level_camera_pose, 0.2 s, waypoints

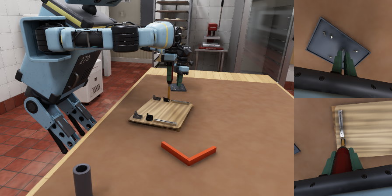R 118 281 1064, 0 100 0, -23 0 -97, 30. L 209 397 1340, -8 100 -3, 35 0 -94, 7. Base. Camera 426, 1 35 94, 100 -2 0
R530570516500600500477500403030 L552599585492600497535500406007 B500500500

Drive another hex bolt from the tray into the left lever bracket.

R530571516500600500477500403000 L552602585492600497537500407009
